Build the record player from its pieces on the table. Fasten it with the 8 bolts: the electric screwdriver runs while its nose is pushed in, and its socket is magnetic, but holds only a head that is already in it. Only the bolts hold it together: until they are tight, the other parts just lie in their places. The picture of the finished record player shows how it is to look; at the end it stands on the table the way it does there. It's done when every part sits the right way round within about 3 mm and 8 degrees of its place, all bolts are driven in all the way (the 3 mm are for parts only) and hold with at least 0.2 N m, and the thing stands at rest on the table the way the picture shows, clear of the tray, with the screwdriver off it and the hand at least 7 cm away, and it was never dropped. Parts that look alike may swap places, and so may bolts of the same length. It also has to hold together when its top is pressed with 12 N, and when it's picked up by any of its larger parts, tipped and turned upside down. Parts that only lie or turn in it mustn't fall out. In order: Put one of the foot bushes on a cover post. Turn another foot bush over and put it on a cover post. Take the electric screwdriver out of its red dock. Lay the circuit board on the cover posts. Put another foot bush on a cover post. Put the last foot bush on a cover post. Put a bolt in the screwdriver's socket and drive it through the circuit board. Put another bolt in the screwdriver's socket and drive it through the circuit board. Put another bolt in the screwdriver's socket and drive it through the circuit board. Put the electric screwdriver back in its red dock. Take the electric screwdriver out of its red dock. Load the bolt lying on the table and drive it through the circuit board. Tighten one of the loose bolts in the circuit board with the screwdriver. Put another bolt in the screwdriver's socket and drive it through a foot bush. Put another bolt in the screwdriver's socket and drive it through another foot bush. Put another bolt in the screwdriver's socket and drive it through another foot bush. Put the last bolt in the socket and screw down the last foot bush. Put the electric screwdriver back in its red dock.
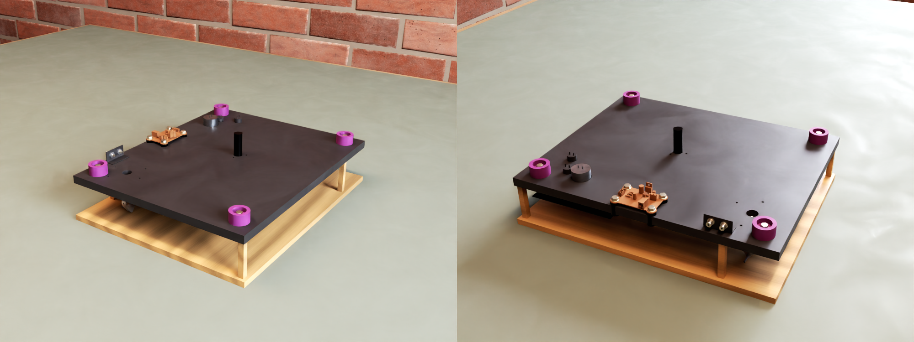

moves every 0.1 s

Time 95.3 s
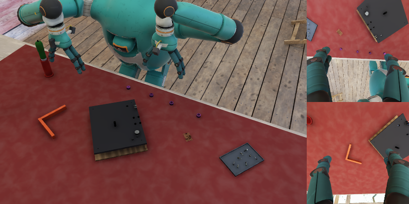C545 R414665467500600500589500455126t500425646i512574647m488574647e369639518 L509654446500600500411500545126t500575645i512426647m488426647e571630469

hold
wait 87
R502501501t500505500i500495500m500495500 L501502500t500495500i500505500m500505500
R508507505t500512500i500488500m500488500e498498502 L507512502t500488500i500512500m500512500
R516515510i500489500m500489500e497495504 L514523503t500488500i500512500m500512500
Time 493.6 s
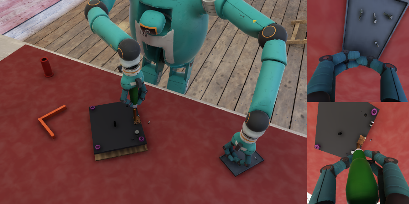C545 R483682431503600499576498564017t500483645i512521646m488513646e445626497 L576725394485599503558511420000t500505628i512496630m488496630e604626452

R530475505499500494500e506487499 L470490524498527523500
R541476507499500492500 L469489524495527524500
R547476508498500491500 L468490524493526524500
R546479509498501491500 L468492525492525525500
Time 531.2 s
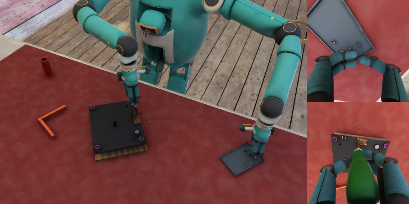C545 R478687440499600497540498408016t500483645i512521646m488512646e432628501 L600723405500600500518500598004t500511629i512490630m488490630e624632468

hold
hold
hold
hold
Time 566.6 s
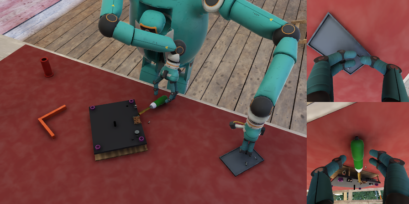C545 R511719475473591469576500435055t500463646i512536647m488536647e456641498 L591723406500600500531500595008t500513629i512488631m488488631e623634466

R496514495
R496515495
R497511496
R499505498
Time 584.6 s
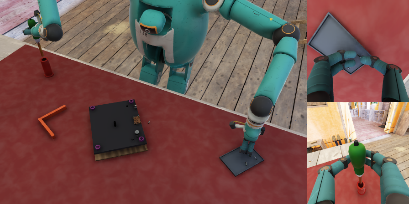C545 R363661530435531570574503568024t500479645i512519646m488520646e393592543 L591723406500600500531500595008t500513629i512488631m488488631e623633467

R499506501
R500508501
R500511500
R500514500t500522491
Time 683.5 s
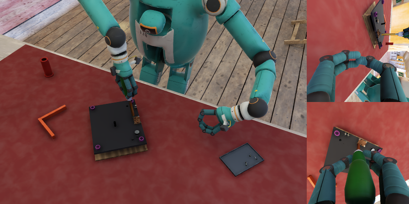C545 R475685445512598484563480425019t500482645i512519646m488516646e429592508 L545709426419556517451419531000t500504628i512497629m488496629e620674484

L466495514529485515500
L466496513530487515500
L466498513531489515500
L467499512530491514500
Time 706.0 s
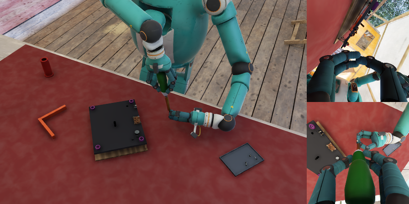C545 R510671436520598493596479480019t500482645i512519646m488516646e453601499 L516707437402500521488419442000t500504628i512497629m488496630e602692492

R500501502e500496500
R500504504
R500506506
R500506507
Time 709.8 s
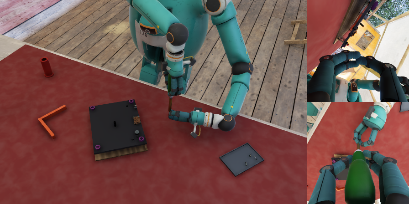C545 R517674438496600498527499404019t500482645i512519646m488516646e478602500 L516706437402500521488419442000t500504628i512497629m488496629e602692492

R501501501500550499500
R501499500500550499500
R500499500499546500500 Lm500505498
R500500500
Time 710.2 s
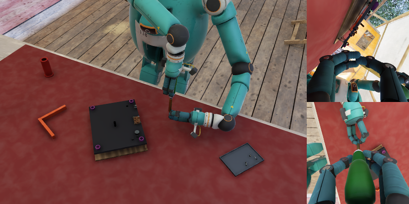C545 R517675439496600501455499411019t500482645i512519646m488516646e480604500 L516707437402500521488419442000t500504628i512497629m488496630e602692492

R500500500500502500500 Li500504498
R500499500 Lm500504498
R500497500
hold
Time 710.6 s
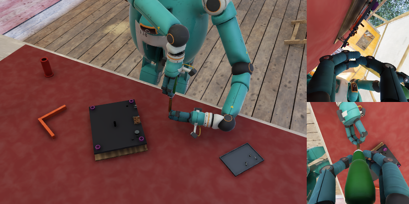C545 R517674439496600501453499412019t500482645i512519646m488516646e480604500 L516706437402500521488419442000t500504628i512497629m488496630e602692492

Lt500496497i500503498
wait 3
Li500504498
hold
hold
Li500503498m500503498
Lt500500499i500499500m500499499
Lt500507501i500492501m500493500
Lt500511502i500489501m500490501
Lm500490501
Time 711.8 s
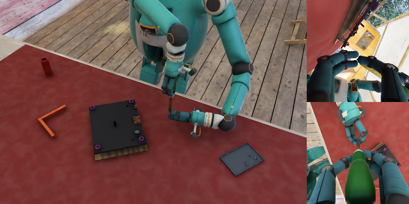C545 R517674439496600501453499412019t500482645i512519646m488516646e480604500 L516707437402500521487419442001t500510629i512491630m488491630e603692492

Lt500506500m500494500
Lm500498500
Lt500500499
hold
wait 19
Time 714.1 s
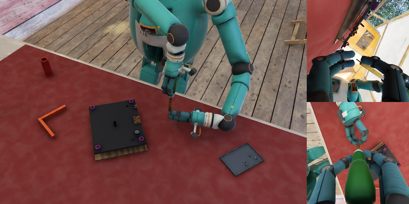C545 R517674439496600501453499412019t500482645i512519646m488516646e480604500 L516707437402500521488419442012t500515629i512486631m488486630e602692492

R500497500 L501500500
R500491500 L503500500
R496485502500497500500 L506500500
R485485508500488500500 L509500499
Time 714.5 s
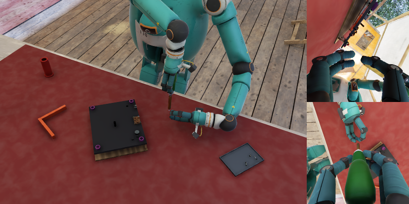C545 R516670439496600500457499410019t500482645i512519646m488516646e479601501 L518707437402500521488419442012t500515629i512486631m488486630e603692492

R473490515500478499500e462467503 L513500497499500499500i500501500e504499501
R462498521501470499500 L520501493497500495500t500498499i500502499m500502499
R456505525501465500500 L528502489493499490500t500495498i500504498m500504498
R455507527501463499500e445482510 L536505483487499484500t500494498i500505498m500505498
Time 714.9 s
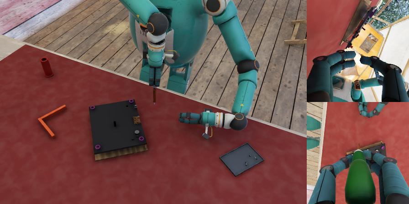C545 R499670449497600499503499400019t500482645i512519646m488516646e458589503 L528708433403512520479417449006t500512628i512488630m488488629e608689491

R454508529501462499500m500484493 L541508479482500478500t500495498
R453509529501462500500 L543508476481501474500t500502502i500499501m500499501
R456511527501463500500e452498516 L542507476481502473500m500498502
R465515522500470500500 L541507475480503473500
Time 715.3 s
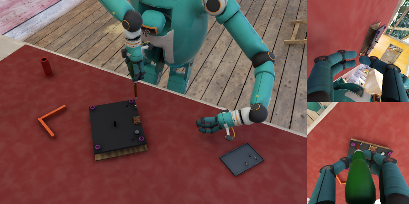C545 R479675461499600498556499417019t500482645i512519646m488516646e434585509 L547712422416553512446420474006t500512629i512489630m488489630e620675486

R477518515500480501500 L541508475481505473500
R489517508501490501500 L540509476482506472500
R497512502 L540508476483506472500
R500506500 L540508477484506471500
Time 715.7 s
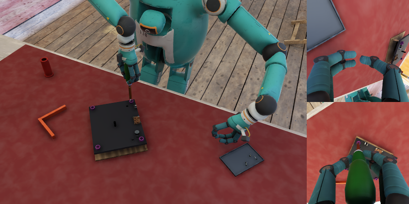C545 R475682464498600498567500426019t500482645i512519646m488516646e428588511 L566717411446584499416446500007t500513629i512488630m488488631e626662481

L539508478484507471500e504479491
L539508478486508471500
L538509478488508472500
L532507481490507477500
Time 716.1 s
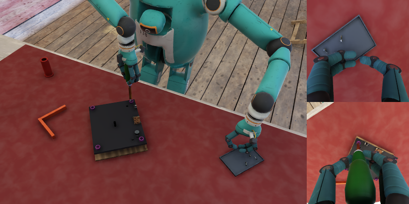C545 R475682464498600498567500426019t500482645i512519646m488516646e428589511 L584721401485598484402487518007t500513629i512488630m488488631e626654476

L523505486493505483500
L512502493496502490500
Ri500480493
L500500501
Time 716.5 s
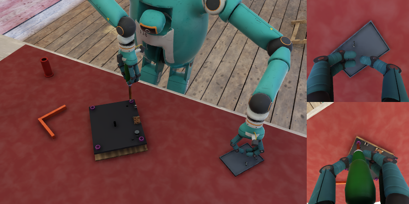C545 R475682464498600498567500426019t500482645i512519646m488516646e428589511 L589722398496598480402501522007t500513629i512488630m488488631e626652475

hold
Ri500480492
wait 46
R501500500
R502501499
R502502499
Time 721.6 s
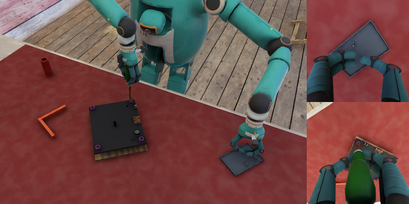C545 R475682464498600498567500426019t500482645i512519646m488516646e429589510 L589722398496598480402500521007t500513629i512488630m488488631e626652475

R501502500
R500502500
R500502500
R500501500
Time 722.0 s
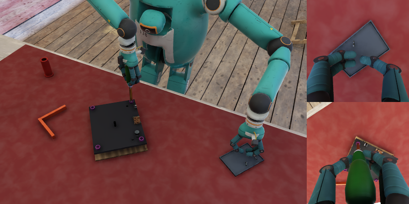C545 R476684464498600498567500426019t500482645i512519646m488516646e429590510 L589722398496598480402500521007t500513629i512488630m488488631e626652475

R500500500
hold
hold
Rm500484494
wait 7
R500500500
R500502500
R500503500
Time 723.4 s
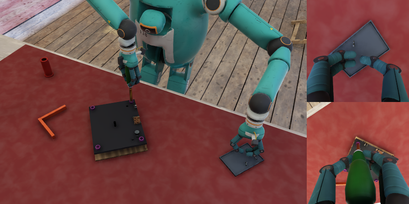C545 R476685464498600498567500426019t500482645i512519646m488516646e429590510 L589722398496598480402500521007t500513629i512488630m488488631e626652475

R499503500
R499502500
hold
hold
R500501500
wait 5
L500500500
hold
hold
R499499500
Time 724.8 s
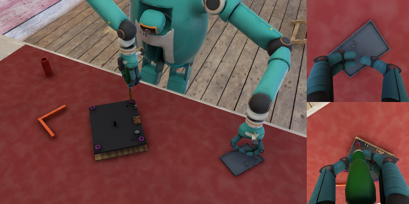C545 R476685464498600498567500425019t500482645i512519646m488516646e429591509 L589722398496598480402500521007t500513629i512488630m488488631e626652475

R499497500
R499498500
R500500500
hold
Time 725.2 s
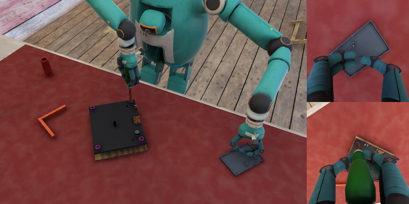C545 R475685464498600498567500425019t500482645i512519646m488516646e428591510 L589722398496598480402500521007t500513629i512488630m488488631e626652475

R500501500
R500501500
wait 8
R500500500
R501498500
hold
R501500499
hold
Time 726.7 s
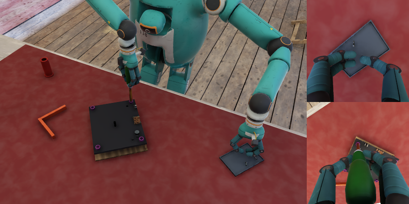C545 R475685464498600498567500426019t500482645i512519646m488516646e429591509 L589722398496598480402500521007t500513629i512488630m488488631e626652475

R500501500
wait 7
Rm500484493
hold
R500500500
R500498499
hold
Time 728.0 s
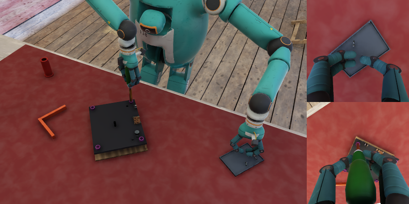C545 R475685463498600499567500425019t500482645i512519646m488516646e429591509 L589722398496598480402500521007t500513629i512488630m488488631e626652475

R501500499
Re502498499
R500500500
hold
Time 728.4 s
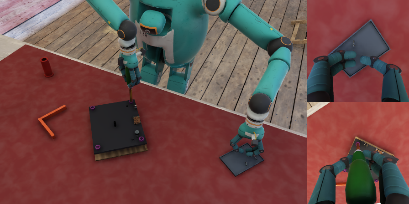C545 R476685463498600498567500426019t500482645i512519646m488516646e429590509 L589722398496598480402500521007t500513629i512488630m488488631e626652475

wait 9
R500499501
R500498501
R500500500
R501502500
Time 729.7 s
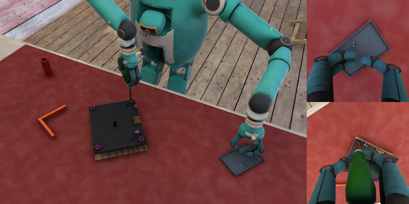C545 R476685463498600498567500425019t500482645i512519646m488516646e429590509 L589722398496598480402500521007t500513629i512488630m488488631e626652475

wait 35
Rm500484494
hold
hold
hold
hold
hold
hold
hold
hold
hold
hold
hold
hold
hold
hold
hold
hold
hold
hold
hold
hold
Ri500479491
hold
hold
hold
hold
hold
hold
hold
hold
hold
hold
hold
hold
hold
hold
hold
hold
hold
hold
hold
hold
hold
hold
hold
hold
hold
hold
hold
hold
hold
R500500501
R500498501
hold
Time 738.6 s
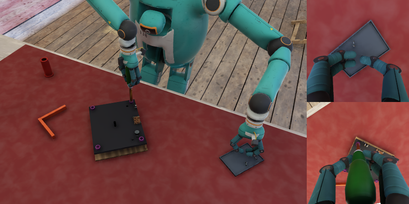C545 R476685464498600498567500426019t500482645i512519646m488516646e429590509 L589722398496598480402500521007t500513629i512488630m488488631e626652475

R500500500
R500502501
hold
hold
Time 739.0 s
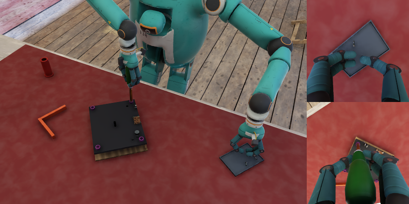C545 R476685464498600498567500425019t500482645i512519646m488516646e429590509 L589722398496598479402500521007t500513629i512488630m488488631e626652475

hold
hold
hold
hold
hold
hold
hold
hold
hold
Rm500484493
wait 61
R500501500 L500500499
R500504500 L499502493
R499507501 L497504487
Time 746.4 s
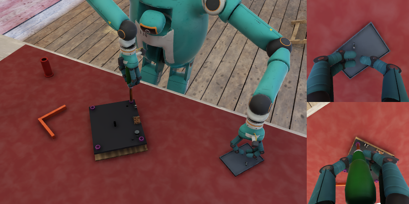C545 R476686464498600498567500425018t500482645i512519646m488516646e429590509 L589722396496598480402500522007t500513629i512488630m488488631e625652474

R499507501 L496505484
Rm500484494 L496505484
R500505501 L496505484
L496504484500500500500
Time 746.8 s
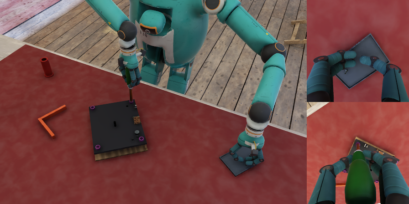C545 R476686464498600498567500425018t500482645i512519646m488516646e429591509 L587725389496598480402500521007t500513629i512488630m488488631e619655469

L497505489
R499506500 L500506496
L500505499
R500506501i500480492 L500504500
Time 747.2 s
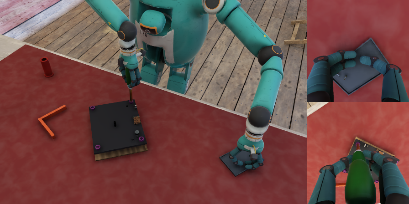C545 R476686464498600498567500425018t500482645i512519646m488516646e429591509 L586727387496598480402500522007t500513629i512488630m488488631e616657467

L501501502
L502500505
L501499506
R500506501 L501500507
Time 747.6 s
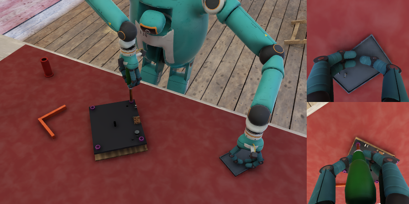C545 R476687464498600498567500425018t500482645i512519646m488516646e429591509 L587727390496598480402500521007t500513629i512488630m488488631e617657469

L501500507
R500506501 L502499507
L502499507
L501500506
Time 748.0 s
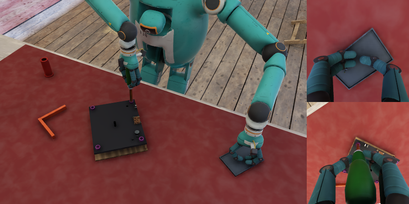C545 R476687464498600498567500425018t500482645i512519646m488516646e429591509 L588727393496598480402500521007t500513629i512488630m488488631e620656471

R499506501 L500501504
L500500501
L500496499
R500506501 L500492498
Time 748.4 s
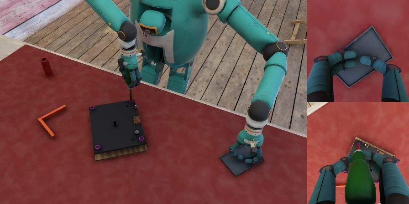C545 R476687464498600498567500425018t500482645i512519646m488516646e429591509 L588726393496598480402500521007t500513629i512488630m488488631e621655472

L499493498
hold
R499506501
R500506501
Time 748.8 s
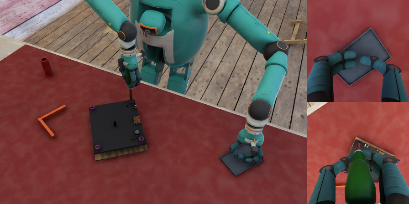C545 R476687464498600498567500425018t500482645i512519646m488516646e429591509 L588725393496598480402500522007t500513629i512488630m488488631e622654471

R500506501
hold
hold
hold
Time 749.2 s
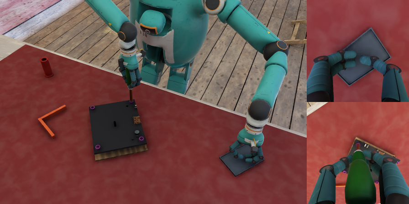C545 R476687464498600498567500425018t500482645i512519646m488516646e429592509 L588725393496598480402500521007t500513629i512488630m488488631e622654471

hold
hold
hold
hold
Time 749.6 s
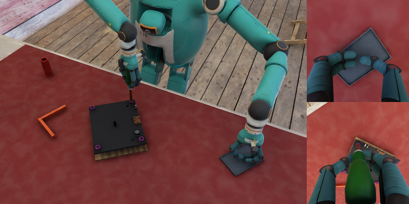C545 R476687464498600498567500425018t500482645i512519646m488516646e429592509 L588725393496598480402500522007t500513629i512488630m488488631e622654471

hold
hold
hold
hold
